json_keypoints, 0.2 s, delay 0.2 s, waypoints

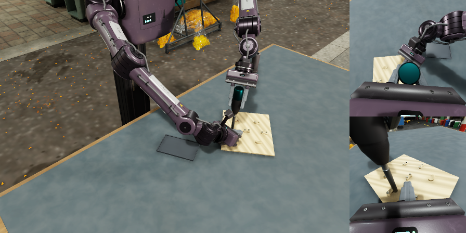R 650 -13 22, 10 88 -47, 99 -11 1, 0. L 623 -25 156, 26 -51 -82, -89 -45 0, 35. Base. Camera 1070 -746 772, -57 52 -64, 68 73 -1
{"right": {"points": [638.1, -117.8, 78.1, 640.3, -11.5, 21.6, 660.2, -13.7, 21.7]}, "left": {"points": [592.0, 36.3, 254.7, 598.6, -37.2, 156.2, 647.4, -12.5, 156.2]}, "base": [0.0, 0.0, 0.000]}

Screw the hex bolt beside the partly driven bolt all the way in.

{"right": {"points": [637.9, -118.1, 72.2, 638.9, -12.9, 13.6, 658.8, -14.9, 13.7]}, "left": {"points": [590.5, 40.6, 254.7, 612.5, -25.2, 156.2, 630.3, -16.1, 156.2]}, "base": [0.4, 0.1, -0.001]}
